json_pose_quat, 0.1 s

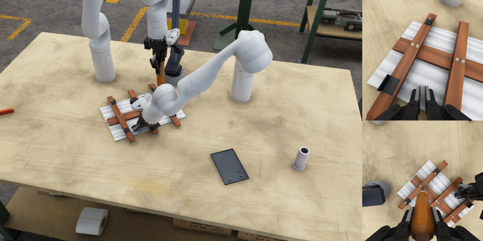R 206 -6 219, 0 1 -100, 99 -12 0, 30. L 369 -56 33, -31 -48 -82, -87 50 4, 8. Camera 1254 307 1014, -69 -15 -71, -21 98 0
{"right": {"position": [0.206, -0.006, 0.219], "rotation": [0.003, -0.747, -0.665, -0.004], "gripper": 0.030}, "left": {"position": [0.369, -0.056, 0.033], "rotation": [0.270, 0.483, -0.822, 0.136], "gripper": 0.008}}

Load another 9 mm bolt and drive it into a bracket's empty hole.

{"right": {"position": [0.206, -0.007, 0.216], "rotation": [0.002, -0.747, -0.665, -0.001], "gripper": 0.000}, "left": {"position": [0.369, -0.054, 0.029], "rotation": [0.268, 0.485, -0.822, 0.133], "gripper": 0.009}}
